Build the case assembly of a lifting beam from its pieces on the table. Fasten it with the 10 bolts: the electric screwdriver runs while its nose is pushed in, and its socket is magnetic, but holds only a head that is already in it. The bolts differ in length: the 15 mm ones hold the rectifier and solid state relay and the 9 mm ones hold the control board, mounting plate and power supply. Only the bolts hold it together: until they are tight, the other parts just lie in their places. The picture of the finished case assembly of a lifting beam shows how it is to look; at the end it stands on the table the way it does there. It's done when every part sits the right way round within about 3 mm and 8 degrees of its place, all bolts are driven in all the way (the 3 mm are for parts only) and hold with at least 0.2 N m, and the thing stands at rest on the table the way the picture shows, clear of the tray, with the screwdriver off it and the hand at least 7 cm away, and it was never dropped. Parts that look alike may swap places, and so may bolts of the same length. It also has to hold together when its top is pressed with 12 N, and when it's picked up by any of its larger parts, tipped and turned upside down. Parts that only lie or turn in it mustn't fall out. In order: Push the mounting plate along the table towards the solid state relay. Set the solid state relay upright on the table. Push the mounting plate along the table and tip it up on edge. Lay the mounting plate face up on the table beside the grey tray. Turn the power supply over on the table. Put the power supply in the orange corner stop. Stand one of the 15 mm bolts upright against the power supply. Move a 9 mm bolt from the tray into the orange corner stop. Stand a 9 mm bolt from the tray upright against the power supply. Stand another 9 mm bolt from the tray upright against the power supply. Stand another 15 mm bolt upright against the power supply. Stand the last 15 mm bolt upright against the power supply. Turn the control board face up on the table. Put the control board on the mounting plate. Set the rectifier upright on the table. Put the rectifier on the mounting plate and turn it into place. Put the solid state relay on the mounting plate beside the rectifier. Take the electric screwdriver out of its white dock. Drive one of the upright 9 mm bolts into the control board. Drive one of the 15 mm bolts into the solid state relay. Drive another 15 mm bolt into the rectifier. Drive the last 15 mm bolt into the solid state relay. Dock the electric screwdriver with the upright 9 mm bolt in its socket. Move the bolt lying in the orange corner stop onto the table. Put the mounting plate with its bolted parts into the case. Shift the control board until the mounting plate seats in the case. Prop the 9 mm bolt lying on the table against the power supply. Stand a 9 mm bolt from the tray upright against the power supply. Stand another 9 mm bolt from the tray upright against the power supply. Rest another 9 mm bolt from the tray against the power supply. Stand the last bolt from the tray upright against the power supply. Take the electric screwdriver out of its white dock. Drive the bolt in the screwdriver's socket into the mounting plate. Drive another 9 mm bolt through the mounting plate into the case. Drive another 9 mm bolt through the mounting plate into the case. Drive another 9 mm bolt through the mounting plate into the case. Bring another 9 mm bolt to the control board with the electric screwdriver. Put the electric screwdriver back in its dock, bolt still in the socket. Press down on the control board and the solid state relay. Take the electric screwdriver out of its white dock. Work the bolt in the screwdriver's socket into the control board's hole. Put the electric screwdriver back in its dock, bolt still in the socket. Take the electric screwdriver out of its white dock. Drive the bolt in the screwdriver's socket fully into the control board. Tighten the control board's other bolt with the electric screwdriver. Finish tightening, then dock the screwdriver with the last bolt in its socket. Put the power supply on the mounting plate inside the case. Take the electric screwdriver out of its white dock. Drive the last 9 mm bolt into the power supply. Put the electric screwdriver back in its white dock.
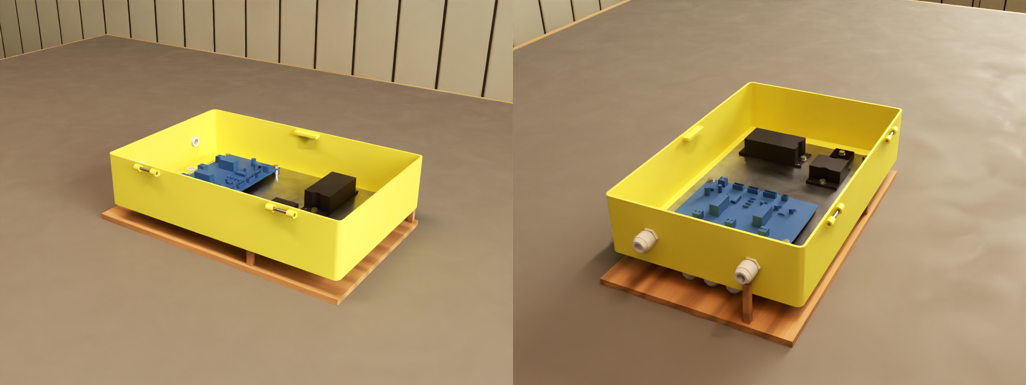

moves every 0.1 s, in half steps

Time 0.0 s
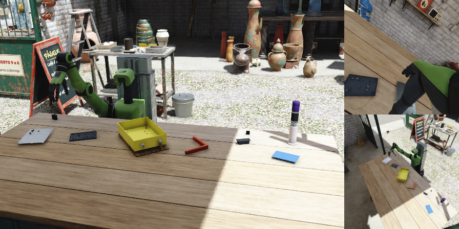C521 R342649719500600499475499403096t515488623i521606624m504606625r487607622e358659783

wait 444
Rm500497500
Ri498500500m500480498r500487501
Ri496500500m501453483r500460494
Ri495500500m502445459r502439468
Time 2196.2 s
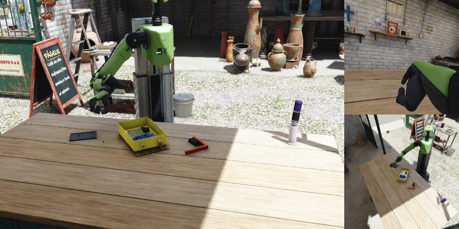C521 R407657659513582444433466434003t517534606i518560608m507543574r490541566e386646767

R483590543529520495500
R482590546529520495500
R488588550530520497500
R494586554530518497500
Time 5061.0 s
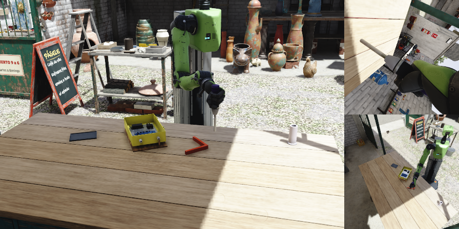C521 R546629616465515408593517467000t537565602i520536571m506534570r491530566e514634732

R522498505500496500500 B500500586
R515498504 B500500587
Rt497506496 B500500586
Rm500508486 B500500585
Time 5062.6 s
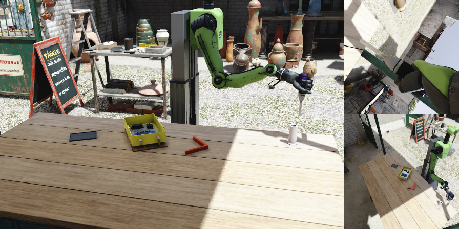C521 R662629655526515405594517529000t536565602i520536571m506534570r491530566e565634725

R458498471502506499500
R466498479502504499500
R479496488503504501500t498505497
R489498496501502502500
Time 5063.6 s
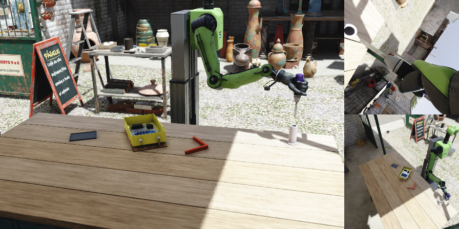C521 R654629649522515404595517525000t536565602i520536571m506534570r491530566e558633721

hold
R499510503
R502524504502498499500
R502530504
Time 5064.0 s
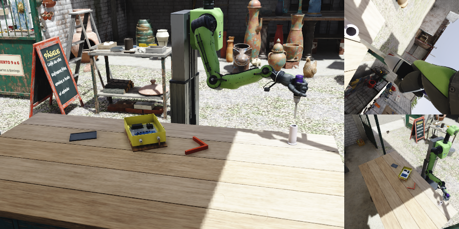C521 R654631649523515404595517525000t536565602i520536571m506534570r491530566e558634721

R501524506501498502500
R501520506501498502500
R501516506m499508487r500510485
R500510504
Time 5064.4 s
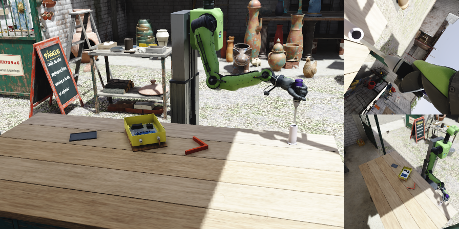C521 R654636649524515404595517526000t536565602i520536571m505534570r491530566e557634722

R500504504
hold
hold
Rm500508487
hold
Rt497505498
Rr499510485
hold
Rm501508487
hold
hold
Rt497506496
hold
hold
hold
hold
hold
hold
Rm500508487
Rt498505497
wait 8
R503502505
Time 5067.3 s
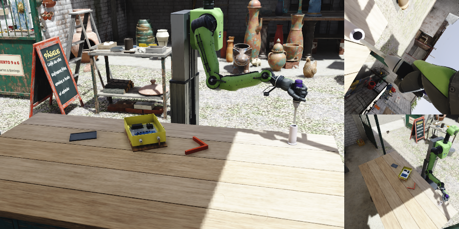C521 R654636649524515404595517526000t536565602i520536571m506534570r491530566e557635722

R506508508502498499500
R508514512
R505520511503498501500m499508487
R503524505
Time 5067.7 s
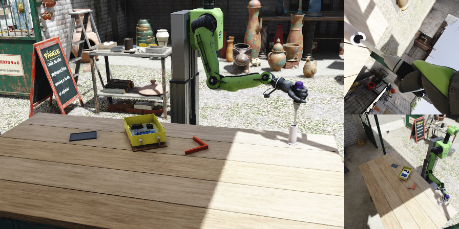C521 R655640650525516404595517527000t536565602i520536571m505534570r491530566e558635724

R502528504500498500500
R500534504500496500500
R501544506
R503550505503496501500
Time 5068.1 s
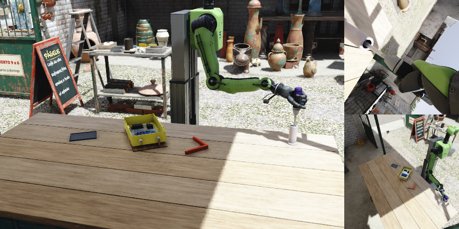C521 R655648650527515405594517529000t536565602i520536571m505534570r491530566e557636725

R503552505m500508487
R503548505
R501542506503498501500
R501536506
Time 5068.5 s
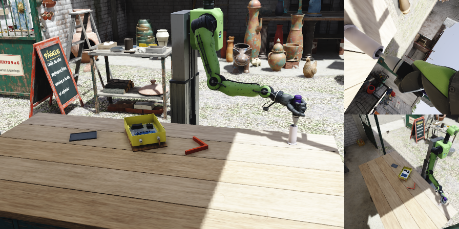C521 R656657650528516405594517530000t536565602i520536571m505534570r491530566e559637727

R498530505502498499500m501508487
R500522504
R501516506r499510485
R501510506501498502500
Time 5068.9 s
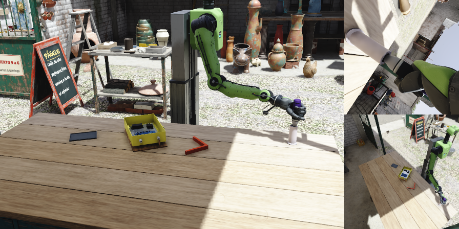C521 R656662650529515405594517531000t536565602i520536571m506534570r491530566e559637728

R500510504
R499512503
hold
hold
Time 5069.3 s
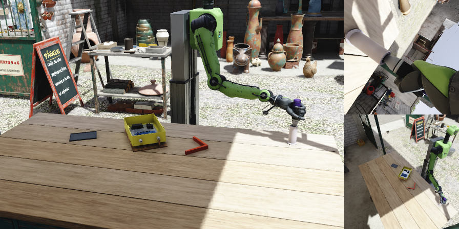C521 R656662651529515405593517531000t536565602i520536571m506534570r491530566e560637728

hold
hold
hold
Rm500508487
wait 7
R499514498500500500500t498499501i500501499m500503496r500505495
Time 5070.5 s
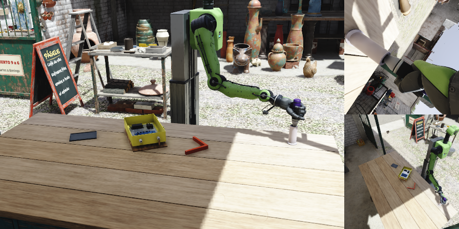C521 R656662651529515406593517532000t536565602i520536571m505534570r491530566e560637728

Rt498491508i500499513m500501502r500504498
Rt495469521i501514541m500512530r499503514
Rt487444522i504548553m499537549r497526546
Rt484445514i504564538m498567546r496559552
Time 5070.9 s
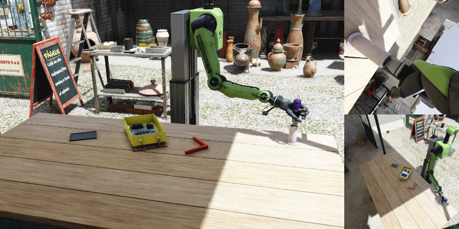C521 R656664652529516406593517532022t528523626i522564624m504556613r489542602e560638729

R499500494t487460503i500550512r497571535
Rt493476496i498525498m501529504r499550508
Rt494486496i498510498m500513499
Rt495490497i500506498r501507498
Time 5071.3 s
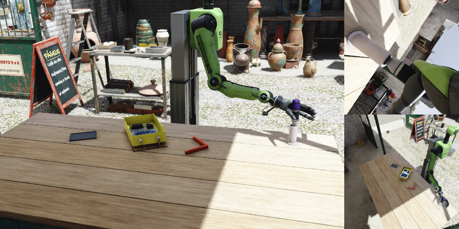C521 R656663651529515406593517532096t517490624i521603625m504603626r487604622e560638728

Rt497496499
Rr500502500
R499498503t500501500i500503499
R498496510
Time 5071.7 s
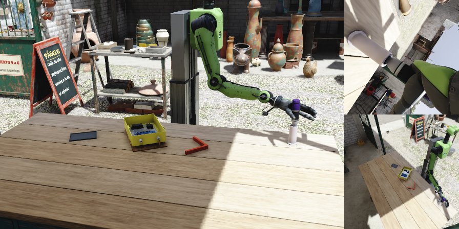C521 R656663651529515406593517532096t515488623i521604625m504606625r487607622e560638728

R495494522500498500500
R493490537500496500500
R490484549500494500500
R484476560500494500500
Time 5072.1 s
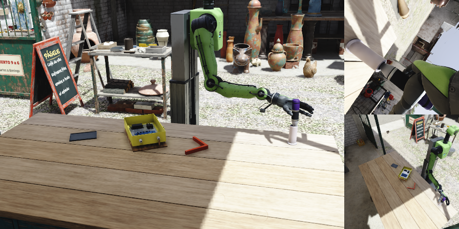C521 R654660659532515407592517535096t515488623i521606624m504606625r487607622e555640731

R479474568500492500500
R477476568500492500500
R477478559500494500500
R481480549500494500500
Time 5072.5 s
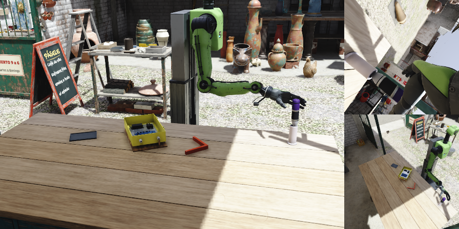C521 R649655673537516408590517539096t515488623i521606624m504606625r487607622e545644737

R485486534
R492494517
hold
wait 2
R500498500
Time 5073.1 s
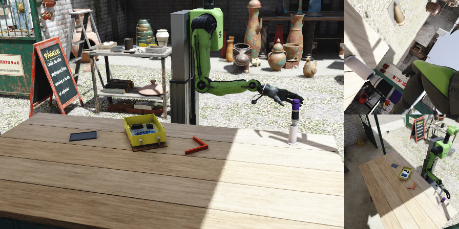C521 R648654676538516409590517541096t515488623i521606624m504606625r487607622e542644739

hold
hold
hold
hold
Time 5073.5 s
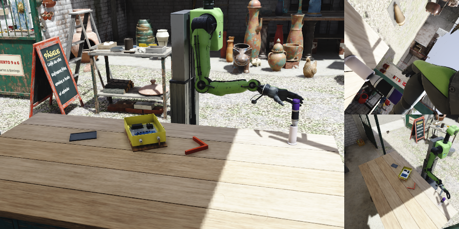C521 R648654676538515409590517541096t515488623i521606624m504606625r487607622e542644739

hold
hold
hold
hold
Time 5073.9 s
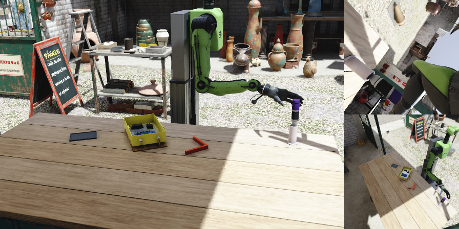C521 R648654676538515409590517540096t515488623i521606624m504606625r487607622e542644739

done
